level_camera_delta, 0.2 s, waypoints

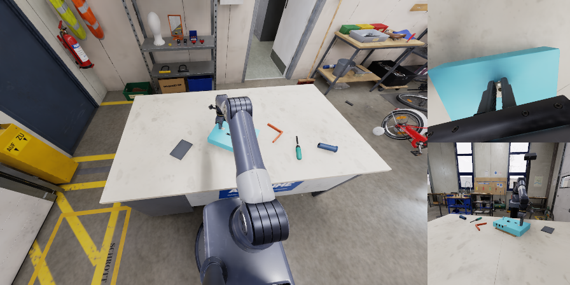R 49 761 693, 0 100 -1, 32 1 95, 12. Base. Head -6 54. Camera 842, 0 81 59, 100 0 0

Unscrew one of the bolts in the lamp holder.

R501500500500508500500 B500501500
